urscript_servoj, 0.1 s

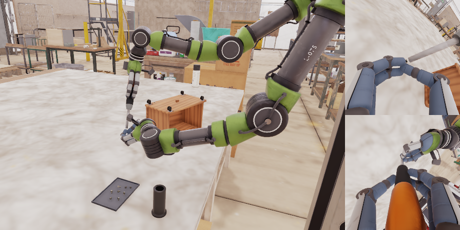R joints -19 48 54 -8 -85 -104, 718 56 280, -8 51 -86, -58 67 45, 19, tips 0 -19 144, 12 19 145, -12 15 146. L joints 6 14 59 99 -63 20, 700 124 145, 84 -36 -41, -14 -86 48, 0, tips 0 4 128, 12 -3 130, -12 -4 131. Torso joints 715. Base. Camera 247 913 565, 30 -89 -35, -94 -33 4
servoj([-0.3321, 0.8344, 0.9434, -0.1439, -1.4905, -1.8101]) # right
rq_move(217) # right
set_thumb([0.000, -0.019, 0.144]) # right
set_index([0.012, 0.019, 0.145]) # right
set_middle([-0.012, 0.015, 0.146]) # right
servoj([0.1006, 0.2396, 1.0296, 1.7241, -1.1080, 0.3440]) # left
rq_move(255) # left
set_thumb([0.000, 0.004, 0.128]) # left
set_index([0.012, -0.003, 0.130]) # left
set_middle([-0.012, -0.004, 0.131]) # left
set_torso([0.715])
set_base([0.000, 0.000, 0.0000])

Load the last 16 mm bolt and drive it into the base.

servoj([-0.3336, 0.8361, 0.9330, -0.1452, -1.4816, -1.8072]) # right
rq_move(247) # right
set_thumb([0.000, -0.001, 0.137]) # right
set_index([0.012, 0.003, 0.139]) # right
set_middle([-0.012, 0.000, 0.140]) # right
servoj([0.1001, 0.2364, 1.0352, 1.7234, -1.1073, 0.3452]) # left
set_thumb([0.000, 0.003, 0.128]) # left
set_index([0.012, -0.003, 0.129]) # left
set_middle([-0.012, -0.003, 0.130]) # left
set_base([0.000, 0.000, 0.0003])
